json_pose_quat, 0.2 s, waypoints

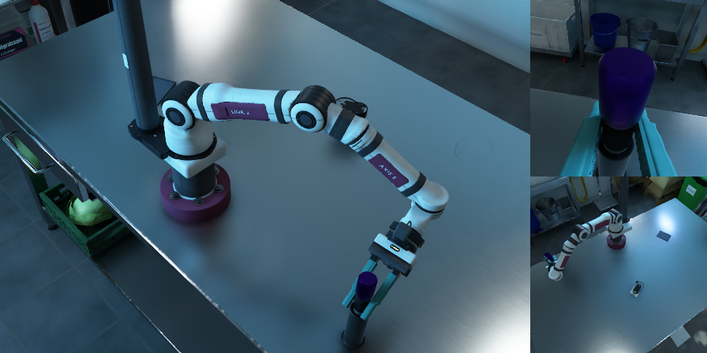R -33 -520 142, -88 -7 -47, -9 100 1, 29. Camera -563 -808 1102, 48 49 -73, 72 -70 1
{"arm": {"position": [-0.033, -0.520, 0.142], "rotation": [0.514, 0.038, -0.857, 0.020], "gripper": 0.029}}

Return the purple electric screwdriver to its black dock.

{"arm": {"position": [-0.030, -0.520, 0.139], "rotation": [0.510, 0.038, -0.859, 0.021], "gripper": 0.000}}
